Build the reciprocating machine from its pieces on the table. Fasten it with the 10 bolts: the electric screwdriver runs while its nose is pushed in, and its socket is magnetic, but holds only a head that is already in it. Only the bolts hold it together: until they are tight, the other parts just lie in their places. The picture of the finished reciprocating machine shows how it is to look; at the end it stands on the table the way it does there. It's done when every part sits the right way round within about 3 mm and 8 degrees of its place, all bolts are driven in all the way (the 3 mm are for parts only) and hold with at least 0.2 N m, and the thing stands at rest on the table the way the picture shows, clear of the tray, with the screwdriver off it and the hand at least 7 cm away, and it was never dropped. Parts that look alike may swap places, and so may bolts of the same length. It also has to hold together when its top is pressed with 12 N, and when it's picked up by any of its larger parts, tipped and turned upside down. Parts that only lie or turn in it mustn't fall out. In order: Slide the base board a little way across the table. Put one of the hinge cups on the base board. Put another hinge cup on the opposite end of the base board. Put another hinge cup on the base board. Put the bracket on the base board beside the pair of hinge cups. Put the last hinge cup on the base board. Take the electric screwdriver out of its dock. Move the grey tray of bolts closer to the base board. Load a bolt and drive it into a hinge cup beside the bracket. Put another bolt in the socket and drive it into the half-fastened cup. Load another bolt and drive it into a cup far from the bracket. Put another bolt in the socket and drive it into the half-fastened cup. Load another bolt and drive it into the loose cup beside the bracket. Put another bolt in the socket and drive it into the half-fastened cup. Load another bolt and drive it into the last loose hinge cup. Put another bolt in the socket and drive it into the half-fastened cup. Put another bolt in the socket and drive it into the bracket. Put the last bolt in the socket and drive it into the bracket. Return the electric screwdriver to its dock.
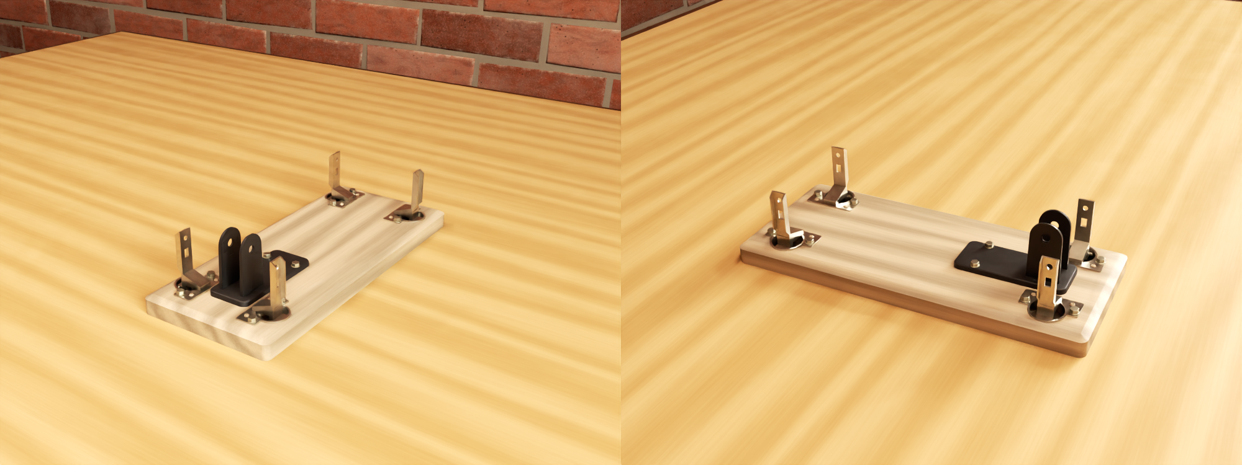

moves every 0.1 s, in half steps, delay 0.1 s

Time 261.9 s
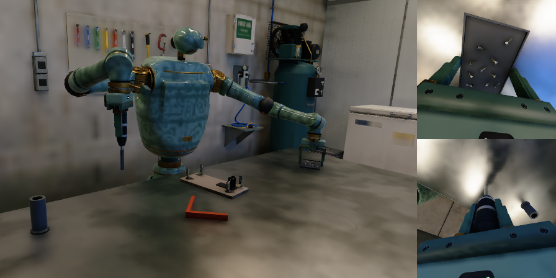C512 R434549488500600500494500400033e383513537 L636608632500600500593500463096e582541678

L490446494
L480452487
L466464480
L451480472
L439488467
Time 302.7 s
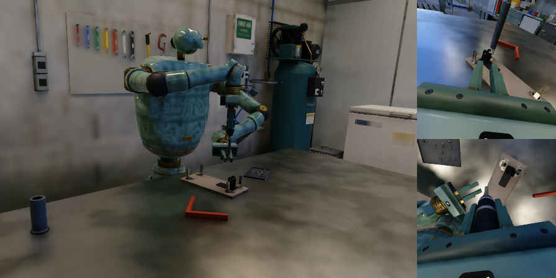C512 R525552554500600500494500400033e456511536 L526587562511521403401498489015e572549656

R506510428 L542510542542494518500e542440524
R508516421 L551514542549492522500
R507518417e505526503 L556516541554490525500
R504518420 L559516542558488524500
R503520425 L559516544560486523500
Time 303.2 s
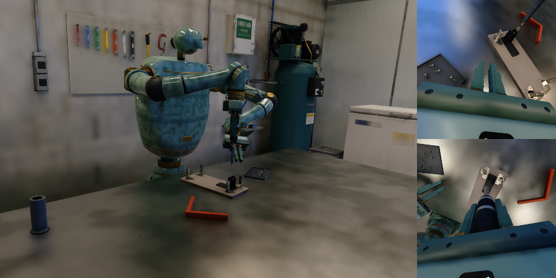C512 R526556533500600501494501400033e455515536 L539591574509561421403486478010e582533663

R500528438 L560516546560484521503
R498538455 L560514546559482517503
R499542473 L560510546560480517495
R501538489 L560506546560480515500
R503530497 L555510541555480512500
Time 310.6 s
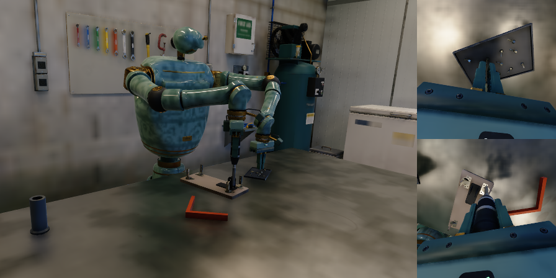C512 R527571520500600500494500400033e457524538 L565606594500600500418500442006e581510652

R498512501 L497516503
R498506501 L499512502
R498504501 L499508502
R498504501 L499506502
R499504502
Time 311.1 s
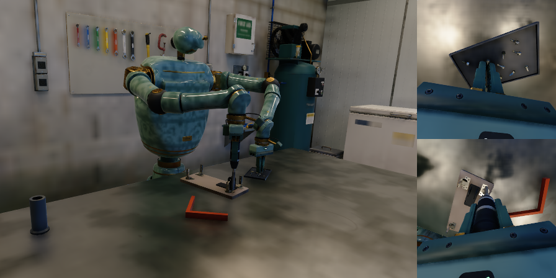C512 R527575519500600500494500400033e457527539 L565610595500600500418500442006e581513652

R501502502 L500500500500500500494
R501502502
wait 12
R500500500
R501496502
R501492502
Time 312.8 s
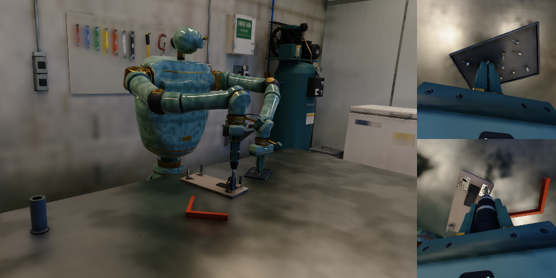C512 R527575520500600500494500400033e457527539 L565610595500600500418500442002e581513652

hold
R500496500
R500502500
R498504501
R498502501
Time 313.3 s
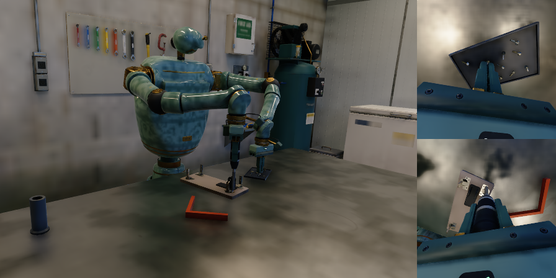C512 R527575520500600500494500400033e457527539 L565610595500600500418500442002e581513652

R500500500
hold
hold
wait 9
R499498502
R499500502 L499494502
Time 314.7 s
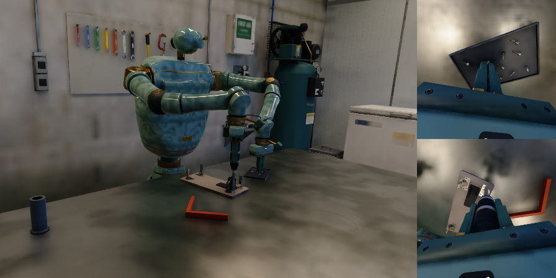C512 R527576520500600500494500400033e457527539 L565610595500600500418500442002e581513652

R498502501 L499486502
R498504501 L493474498496502501500
R499506502 L483466492492506502500
R499508502 L469466484486514502500
R500510500 L453470473478520502500
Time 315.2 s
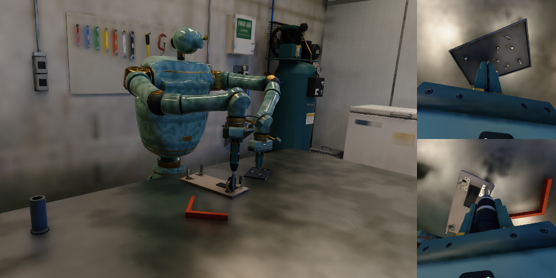C512 R527577520500600500494500400033e457528539 L562604593499600496416497445002e582511653

R500510500 L438476461470526504500
L424482454464532504500
L414486451459536501500
R498508501 L409486448456534497500
L408484450453534496500
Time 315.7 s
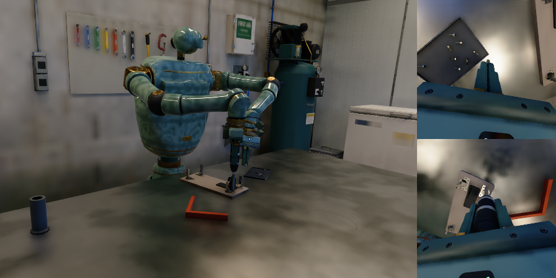C512 R527578520500600500494500400033e457528539 L540598580492592462404483478002e582515654

L409484454455532493500
R498508501 L409484454454530492500
L411484453454530490500
L417486452456528489500
L423492452458522489500
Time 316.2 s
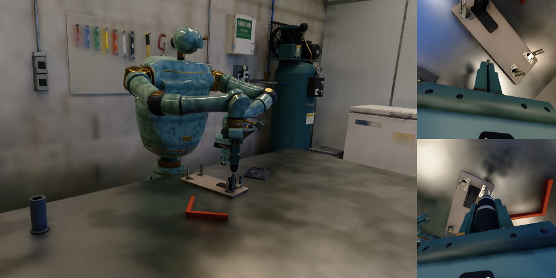C512 R527578520500600500494500400033e457528539 L516594567484571432401490513002e577530649

R499508502 L438506454466516488500
L456522458477512492500
R498510501 L472536464486506495500
L486544471493502498500
L494540479
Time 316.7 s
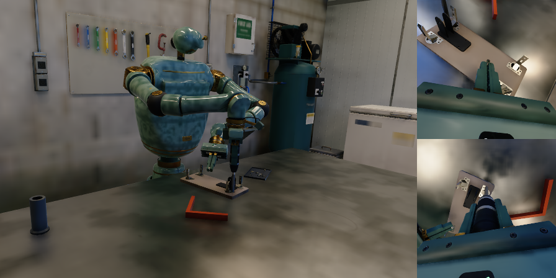C512 R527578520500600500494500400033e457529539 L505599557481558421403500523002e569542645

L498532486
R499506502 L500522492
L501514496
R500508500
R500510500
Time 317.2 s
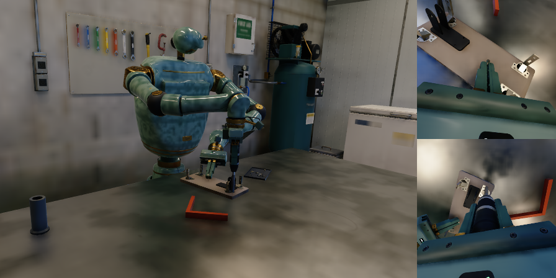C512 R527578520501600499494499400033e457529539 L505604554481557420403500524002e565547644

hold
R500508500
hold
hold
hold
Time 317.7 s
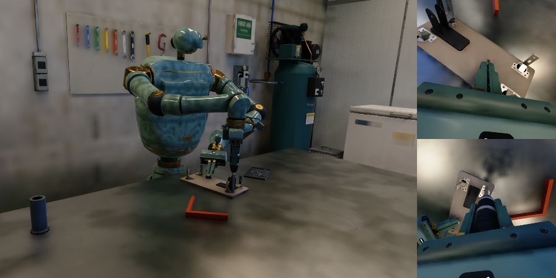C512 R527578520500600500494500400033e457529539 L505604554481557420403500524002e565547644

hold
hold
hold
hold
hold
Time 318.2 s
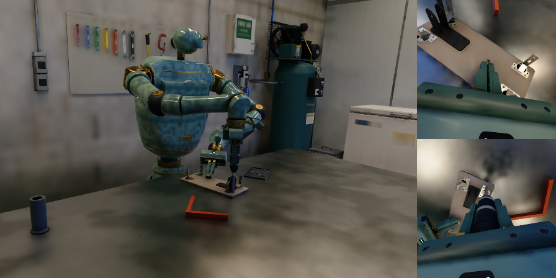C512 R527578520500600500494500400033e457529539 L505604554481557420403500524002e565547644

hold
hold
hold
hold
hold
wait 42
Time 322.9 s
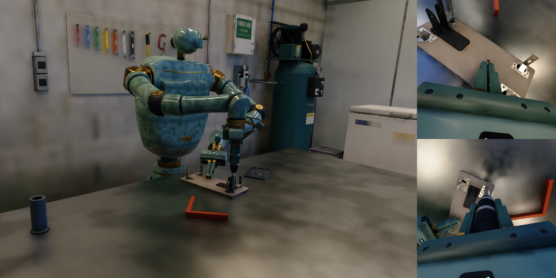C512 R527578520500600500494500400033e457529539 L505604554481557420403500524002e565547644

hold
R498506501
R498502501
R498498501
R498486501
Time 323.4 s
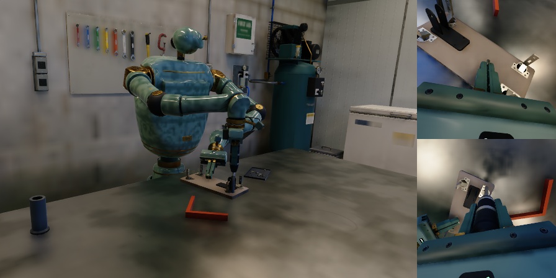C512 R527578520500600500494500400033e457529539 L505604554481557420403500524002e565547644

R498472501
R498450501 L503502503
R501438502 L504494507
R501432510 L508478514500500500500
R499428521 L511464520496498501500
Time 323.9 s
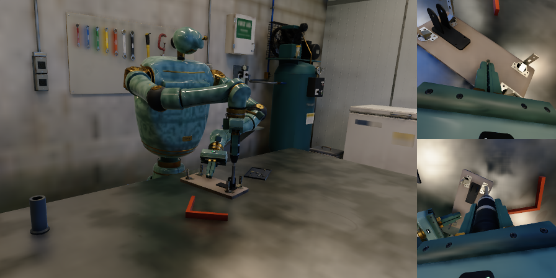C512 R527565520500600500494500400033e456521537 L506602556481558421403500523002e567545645

R498438538 L519458518488490501500
R497450557 L531456515480484501500
R495462574 L546458508469476500500
R496470586 L557464503461470500500
R496474592 L558470501457468503500
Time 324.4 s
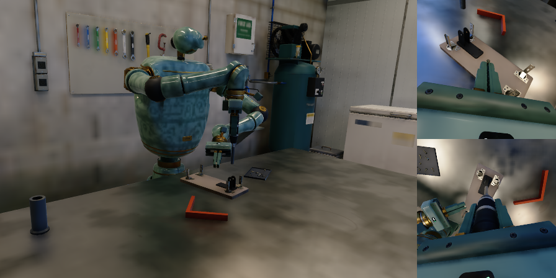C512 R526553534500600500494500400033e455515536 L514592559492542410400502509002e570550654

R495474590 L552476501461472502500
R495478580e509482504 L539482500469480502500
R495482568 L525488500480486501500
R497488551 L512494499
R499492533
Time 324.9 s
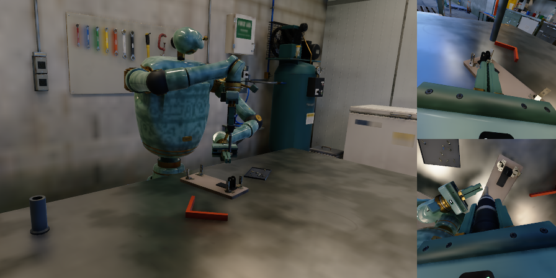C512 R525548555500600500494500400033e456509536 L525587559510517402401500490002e565562666

hold
R500498506
hold
hold
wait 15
R498502501
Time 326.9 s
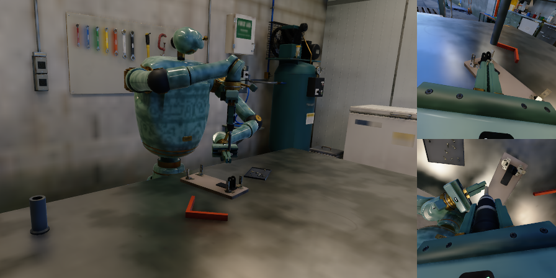C512 R525548558500600500494500400033e457508537 L525587558511517402401500489002e565563666

R498510501
R499520502
R499526502
R498522501
R498512501
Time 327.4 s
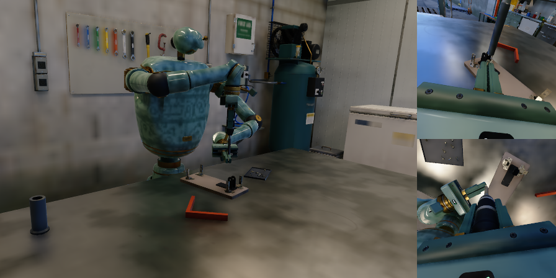C512 R524553558500600500494500400033e457511537 L525587558511517402401500489002e565563666

R499506502 L499498502
R501506502
R501506502
R498506501
R498508501
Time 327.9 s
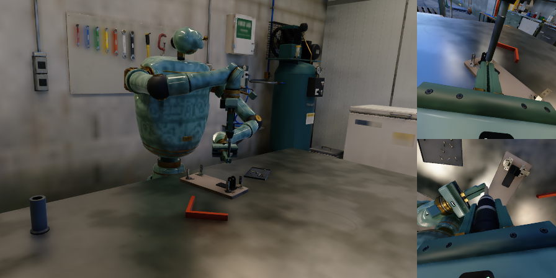C512 R525555558500600500494500400033e457513537 L525587559511517402401500489002e565563666

R498510501 L500496500498500499500
R498512501
R499512502
R498510501 L498492501
R500508500
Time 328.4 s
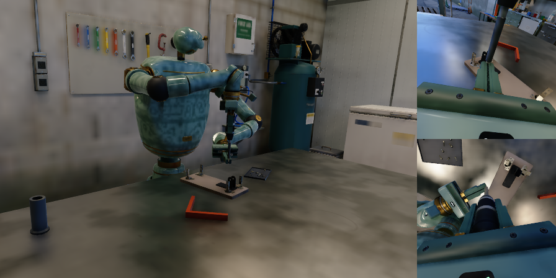C512 R525557558500600501494501400033e457514537 L525588559511517402401500489002e565563666

R500504500
R498498501
R499496502
R499494502
R501494502
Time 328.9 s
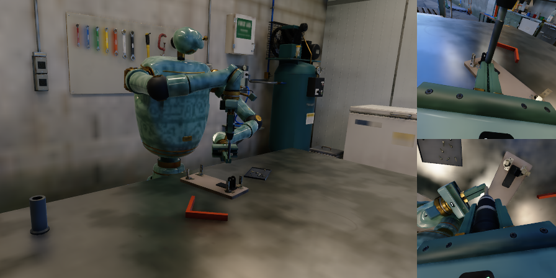C512 R525556558500600500494500400033e457514537 L525587559511516402401500489002e565563666

Re502508501
hold
hold
hold
hold
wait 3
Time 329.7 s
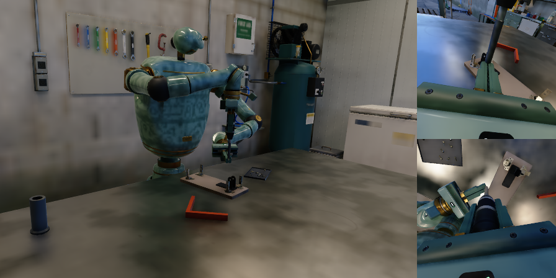C512 R525556558500600500494500400033e457515537 L525587559511516402401500489001e565563666

hold
hold
hold
hold
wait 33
L498500501500500500514
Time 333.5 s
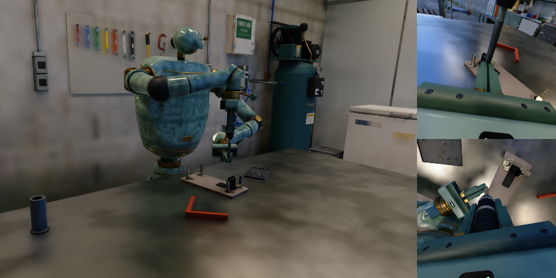C512 R525556558500600500494500400033e457515537 L525587559511516402401500489002e565563666

L498500501500500500510
hold
hold
hold
R498492501
R498486501
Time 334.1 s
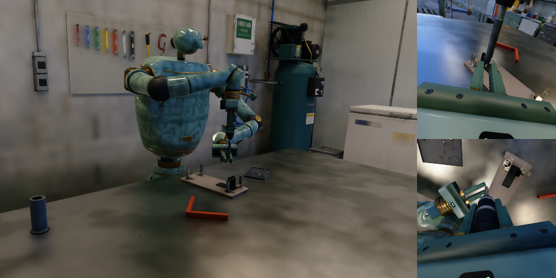C512 R525556558500600500494500400033e457515537 L525587559511516402401500489012e565563666

R497480497 L500498508
R495478489 L502496516502500501503
R494480471 L507498525508498506500
R493488452 L514502529516496512500e521480517
R491502434 L527508532530494521495
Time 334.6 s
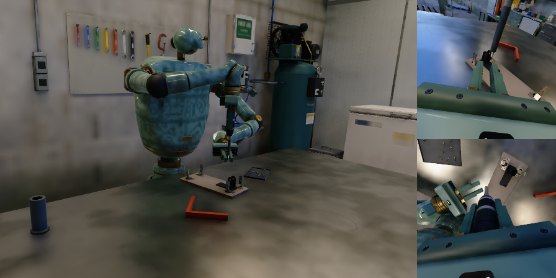C512 R524552553500600500494500400033e455512536 L526587563511521403401497488015e568561670

R488514418 L540512533540492526500
R487522412 L548516533548488531500
R488526416 L551516530554484533500
R490534430 L553516529557480534500
R492542448 L554514531558478532500
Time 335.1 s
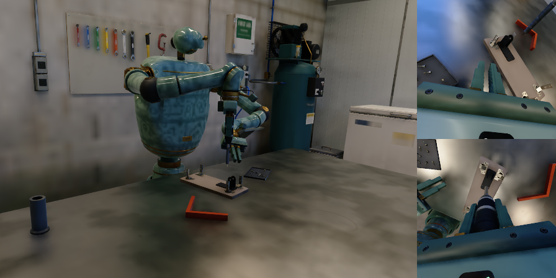C512 R521556533500600501494501400033e450516534 L537591570510557418405480475010e576550671

R495546466e499538504 L554512533557476528500
R497542482 L554510533559472526503
R499534496 L555510535560470523503
R500524500 L555508535559470519496
R501512502 L550512532554472515500
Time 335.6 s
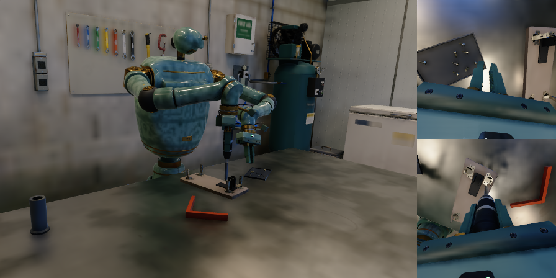C512 R520568525500600500494500400033e449525535 L552595579505592461422479441013e582534665

L544518525546474510500
L534524518535480507500
L520528513524488504500
L508526508513494501500
L503520503
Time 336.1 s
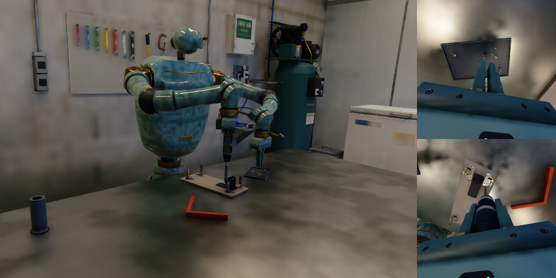C512 R520570525500600500494500400033e449526535 L562600586499600498437498422006e580529655

L500512500
L498504501
hold
hold
hold
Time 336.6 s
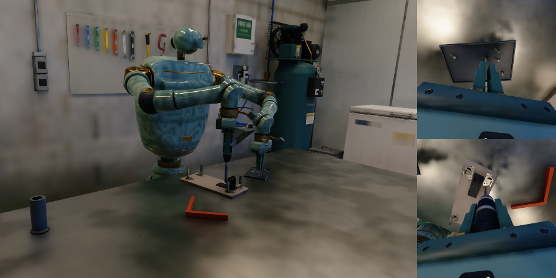C512 R520570525500600500494500400033e449526535 L563603586500600500438500422006e579531654

hold
hold
hold
hold
hold
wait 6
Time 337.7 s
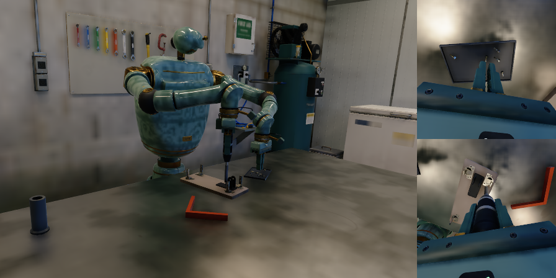C512 R520570525500600500494500400033e449526535 L563603586500600500438500422006e579531654

hold
hold
hold
hold
hold
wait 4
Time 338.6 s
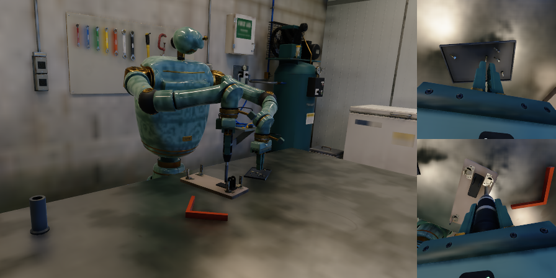C512 R520570525500600500494500400033e449526535 L563603586500600500438500422006e579531654

hold
R498500501 L499504502
R498504501 L499510502
R499510502 L499516502
R499514502 L499518502
R499512502 L499518504
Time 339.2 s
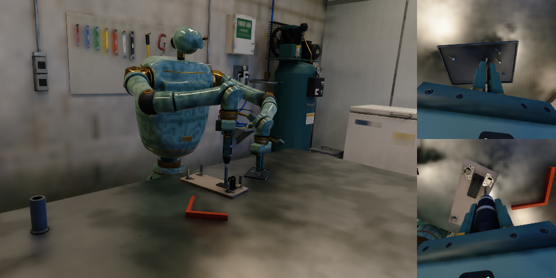C512 R520572525500600500494500400033e449527535 L563606586500600500438500422006e578532654

R501508502 L501516504
R500504500 L501512502
R498504501 L498508501
R498504501
R498502501 L498502501500498500494
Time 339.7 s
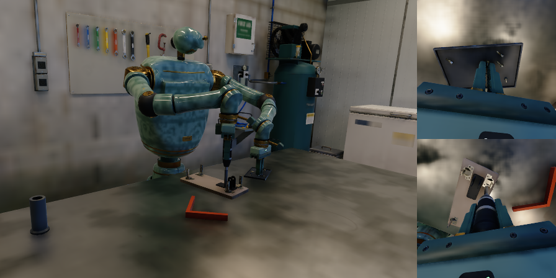C512 R520575525500600500494500400033e449529535 L563610587500600500438500422006e578534654

R501502502
hold
hold
hold
hold
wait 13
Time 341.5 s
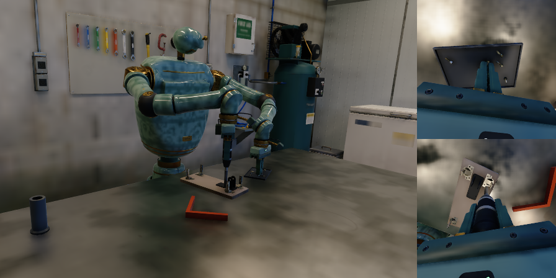C512 R520575525500600500494500400033e449529536 L563610587500600500438500421002e578534654

R498500501
R498498501
R501494502
R501492502
hold
R498500501
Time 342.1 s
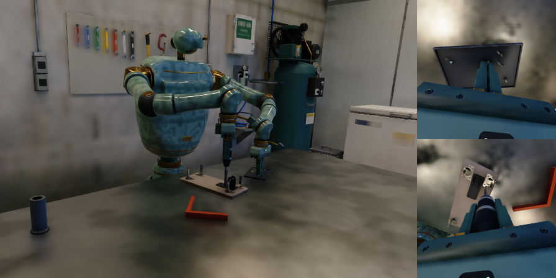C512 R520575525500600500494500400033e449529535 L563610587500600500438500421002e578534654

R500502500
R501502502
R501502502
hold
R500500500
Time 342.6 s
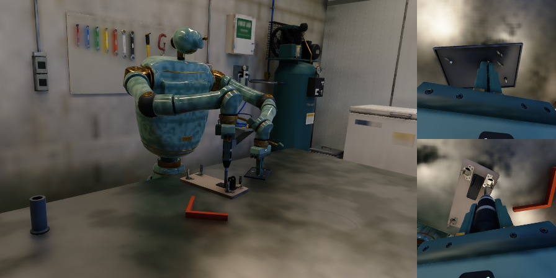C512 R520576525500600500494500400033e449530536 L563610587500600500438500421002e578534654

hold
hold
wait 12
R501500502 L499494502
R501502502 L499486502500502500500
R501504502 L491472498496506501500
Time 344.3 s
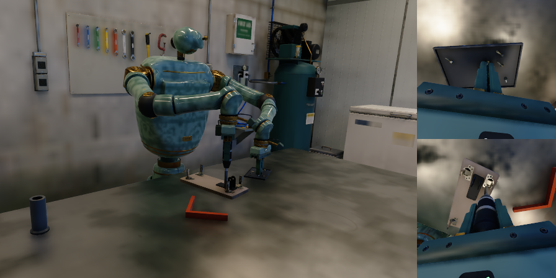C512 R520576525500600500494500400033e449530536 L563609587500600500438500421002e578534654

R501506502 L481462493490510503500
R499510502 L465464485480520503500
R498514501 L446470475471530501500
L432480469463538500500e506514521
L422486465454544500500
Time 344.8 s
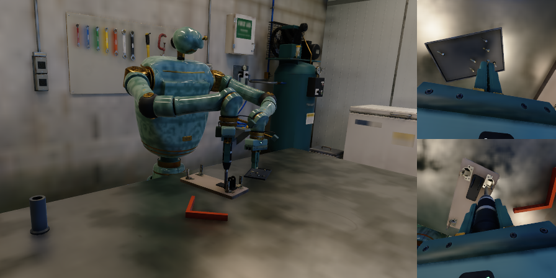C512 R520578525500600500494500400033e449531536 L555601583497599486427489433002e580533658

L416486465449548497500
L414484463448546493500
L414482463447544489500
R498510501 L418482464446542485500
L418484464445540480500
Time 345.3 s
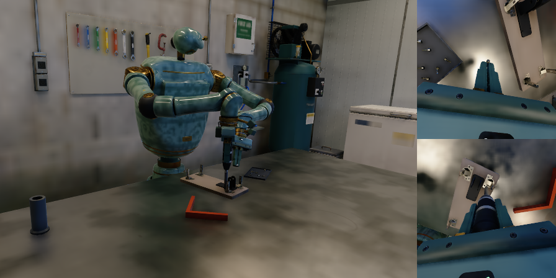C512 R520578525500600500494500400033e449531536 L532597573488584447406473479002e578542663

L416486465446536477500
L420490465451530478500
L431498467456524481500
L448514466467516484500
L463530464478510489500
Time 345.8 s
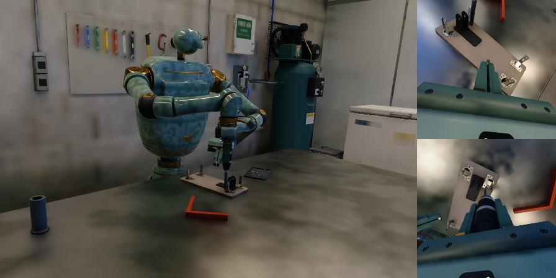C512 R520578525500600500494500400033e449531536 L511594564481555419402493518002e569557663

R500510500 L477540467488506495500
L488544470
L494538479
L498528486
L500518494
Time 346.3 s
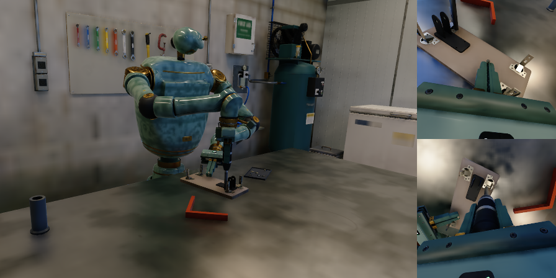C512 R520578525500600500494500400033e449531536 L505603555479547414403500524002e560564659

R498510501 L501512498
hold
hold
R500510500
hold
